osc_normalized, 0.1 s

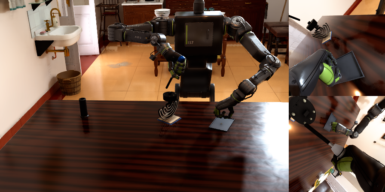R 548 -119 296, 88 8 -48, -30 86 -40, 0, tips 35 63 103, 20 37 69, 5 35 69, -9 31 64, -22 30 62. L 465 118 27, 3 -1 -100, 23 97 0, 0, tips 18 -36 106, 18 -58 108, 7 -44 74, -10 -40 66, -22 -39 60. Base. Camera 1986 -103 828, -91 -11 -40, -11 99 -4

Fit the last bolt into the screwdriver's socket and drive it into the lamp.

[0.002, -0.044, 0.044, 0.000, 0.000, 0.000, 1.00, 0.000, 0.000, 0.000, 0.000, 0.000, 0.000, 0.000, 0.000, 0.000, 0.000, 0.000, 0.000, 0.000, 0.000, 0.000, 0.003, -0.001, 0.002, -0.001, 0.003, 0.100, 0.98, 0.000, 0.004, 0.006, 0.000, 0.000, 0.000, 0.000, 0.000, 0.000, 0.000, 0.000, 0.000, 0.000, 0.000, 0.000, 0.000, 0.000, 0.000]
